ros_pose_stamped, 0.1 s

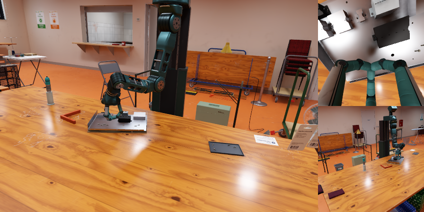R 330 -249 47, 0 0 -100, 56 83 0, 0, tips 0 -7 136, 7 4 136, -7 4 137. Base. Camera 1263 180 494, -93 -17 -34, -19 98 5
pose: {position: {x: 0.3303, y: -0.2494, z: 0.0472}, orientation: {x: -0.293, y: -0.956, z: -0.001, w: 0.002}}
gripper: {position: 0.0000}
thumb: {thumb_x: 0.0000, thumb_y: -0.0075, thumb_z: 0.1363}
index: {index_x: 0.0066, index_y: 0.0038, index_z: 0.1358}
middle: {middle_x: -0.0072, middle_y: 0.0042, middle_z: 0.1367}
base: {forward: 0.0000, left: 0.0000, turn_left: 0.000}

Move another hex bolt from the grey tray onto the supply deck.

pose: {position: {x: 0.3304, y: -0.2477, z: 0.0355}, orientation: {x: -0.293, y: -0.956, z: -0.001, w: 0.002}}
thumb: {thumb_x: 0.0000, thumb_y: -0.0046, thumb_z: 0.1342}
index: {index_x: 0.0029, index_y: 0.0020, index_z: 0.1332}
middle: {middle_x: -0.0026, middle_y: 0.0014, middle_z: 0.1328}
